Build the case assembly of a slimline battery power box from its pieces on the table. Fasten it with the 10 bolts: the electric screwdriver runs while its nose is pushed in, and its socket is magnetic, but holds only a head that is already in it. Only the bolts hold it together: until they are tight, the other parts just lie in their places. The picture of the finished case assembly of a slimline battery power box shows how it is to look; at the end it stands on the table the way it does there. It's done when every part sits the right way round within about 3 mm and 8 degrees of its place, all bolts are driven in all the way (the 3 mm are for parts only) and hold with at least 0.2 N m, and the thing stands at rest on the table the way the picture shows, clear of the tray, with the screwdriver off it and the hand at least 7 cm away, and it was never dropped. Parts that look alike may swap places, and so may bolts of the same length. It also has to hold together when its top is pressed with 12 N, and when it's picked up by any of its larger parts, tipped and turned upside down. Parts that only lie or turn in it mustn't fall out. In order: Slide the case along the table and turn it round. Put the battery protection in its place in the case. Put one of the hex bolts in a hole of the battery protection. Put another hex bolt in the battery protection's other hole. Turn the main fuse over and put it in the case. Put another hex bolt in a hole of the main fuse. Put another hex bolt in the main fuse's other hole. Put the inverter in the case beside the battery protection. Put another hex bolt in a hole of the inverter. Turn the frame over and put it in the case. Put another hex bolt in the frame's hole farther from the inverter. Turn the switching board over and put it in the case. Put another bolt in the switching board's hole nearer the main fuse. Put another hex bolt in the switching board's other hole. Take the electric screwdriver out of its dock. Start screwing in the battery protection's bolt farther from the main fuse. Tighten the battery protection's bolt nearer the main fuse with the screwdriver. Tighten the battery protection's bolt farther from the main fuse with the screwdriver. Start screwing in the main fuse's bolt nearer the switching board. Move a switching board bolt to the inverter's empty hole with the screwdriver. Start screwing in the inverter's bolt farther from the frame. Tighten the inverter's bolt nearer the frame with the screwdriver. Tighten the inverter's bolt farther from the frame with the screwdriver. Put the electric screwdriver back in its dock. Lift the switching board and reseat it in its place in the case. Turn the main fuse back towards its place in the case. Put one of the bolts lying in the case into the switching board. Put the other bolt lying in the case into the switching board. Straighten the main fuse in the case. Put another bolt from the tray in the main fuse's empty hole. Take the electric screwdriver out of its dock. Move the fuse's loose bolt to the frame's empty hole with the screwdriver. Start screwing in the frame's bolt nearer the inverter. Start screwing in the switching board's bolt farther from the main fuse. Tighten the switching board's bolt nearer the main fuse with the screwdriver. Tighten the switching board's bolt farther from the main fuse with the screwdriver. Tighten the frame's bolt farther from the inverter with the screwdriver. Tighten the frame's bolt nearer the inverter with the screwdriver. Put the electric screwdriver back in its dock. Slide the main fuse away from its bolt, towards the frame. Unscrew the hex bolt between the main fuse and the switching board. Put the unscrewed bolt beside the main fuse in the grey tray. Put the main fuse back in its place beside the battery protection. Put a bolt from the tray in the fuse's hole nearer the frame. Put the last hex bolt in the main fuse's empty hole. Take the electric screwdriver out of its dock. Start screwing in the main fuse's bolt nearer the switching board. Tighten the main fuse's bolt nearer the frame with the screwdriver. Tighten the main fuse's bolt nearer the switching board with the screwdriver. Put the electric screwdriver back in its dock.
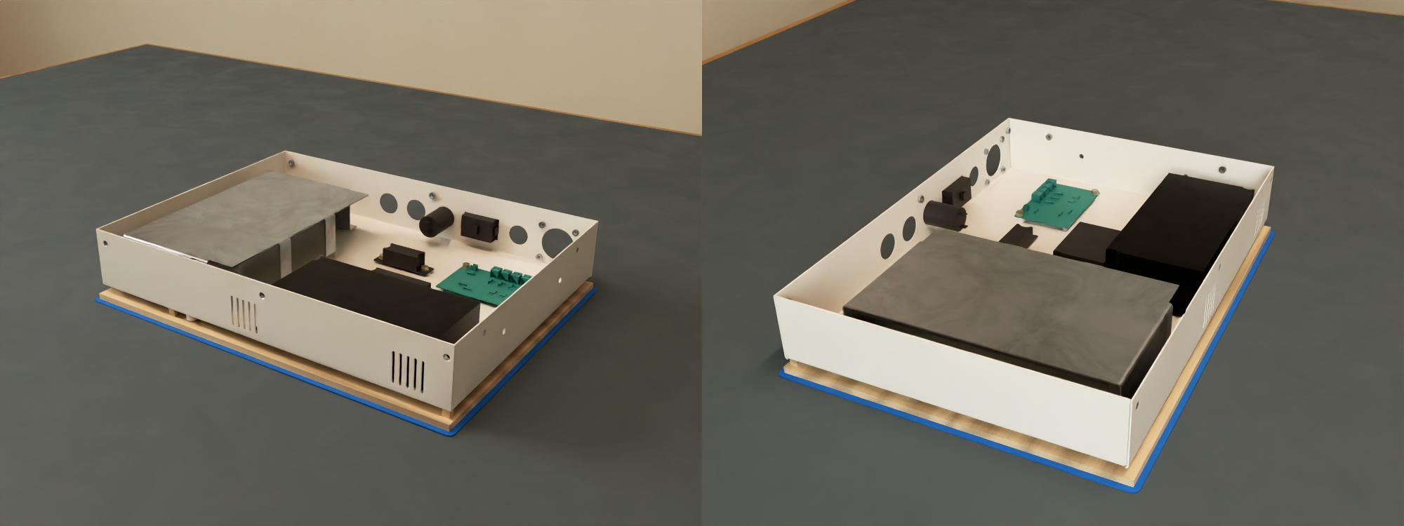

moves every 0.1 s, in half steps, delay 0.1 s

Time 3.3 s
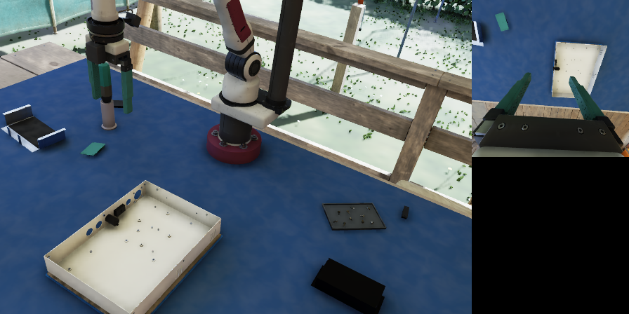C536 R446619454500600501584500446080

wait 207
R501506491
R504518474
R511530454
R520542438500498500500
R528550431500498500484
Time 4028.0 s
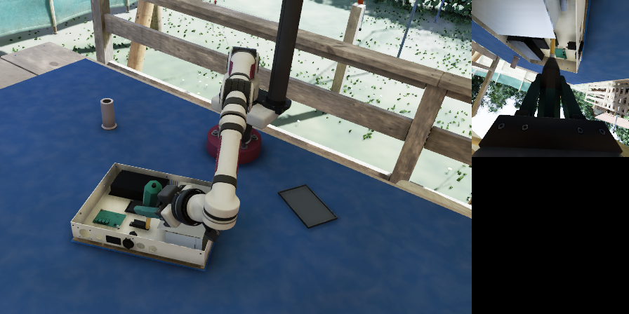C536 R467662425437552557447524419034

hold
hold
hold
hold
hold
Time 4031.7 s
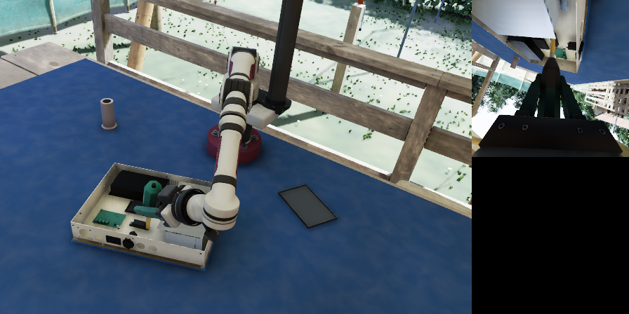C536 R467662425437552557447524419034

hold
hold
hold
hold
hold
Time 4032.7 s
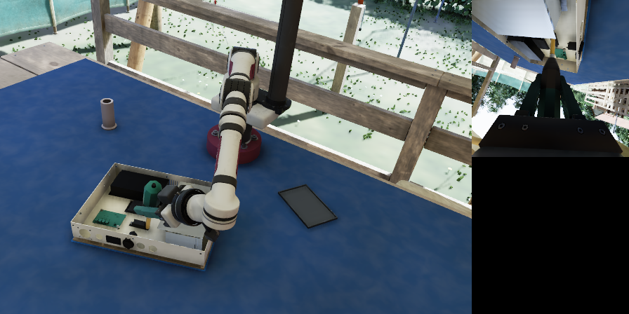C536 R467662425437552557447524419034

hold
hold
hold
hold
hold
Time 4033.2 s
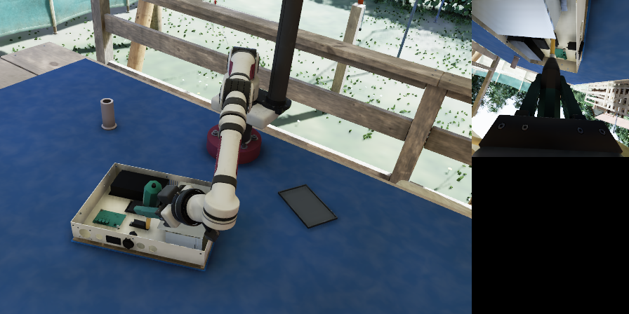C536 R467662425437552557447524419034

hold
hold
hold
hold
hold
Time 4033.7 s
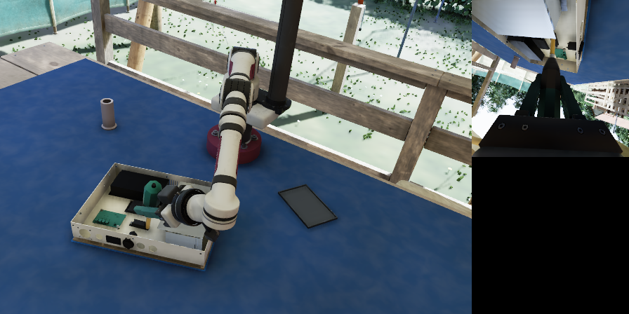C536 R467662425437552557447524419034

hold
hold
hold
hold
hold
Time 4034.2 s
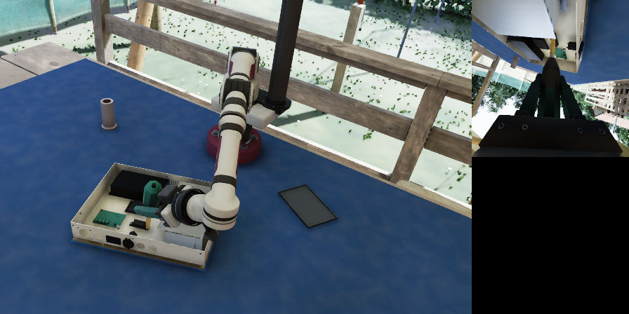C536 R467662425437552557447524419034

hold
hold
hold
hold
hold
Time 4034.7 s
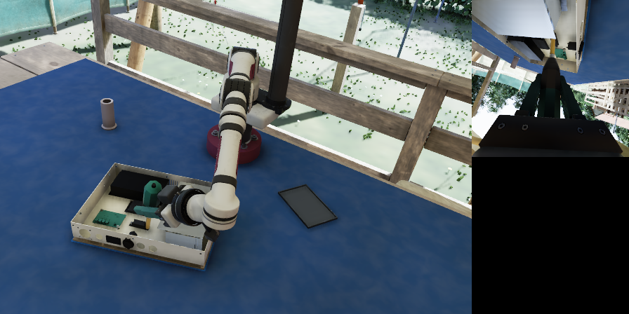C536 R467662425437552557447524419034

hold
hold
hold
hold
hold
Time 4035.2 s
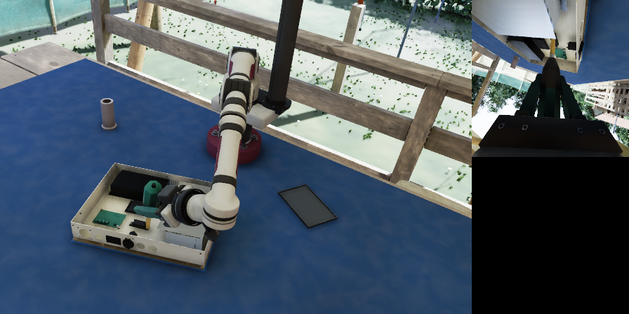C536 R467662425437552557447524419034

hold
hold
hold
hold
hold
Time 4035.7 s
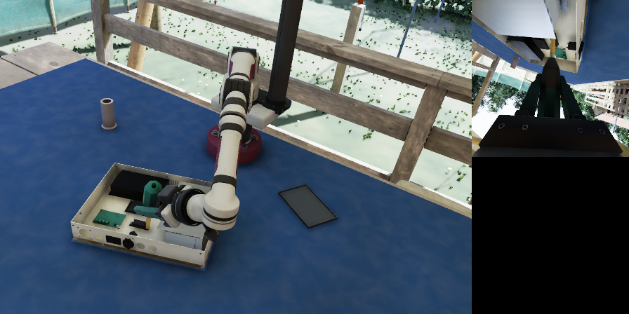C536 R467662425437552557447524419034

hold
hold
hold
hold
hold
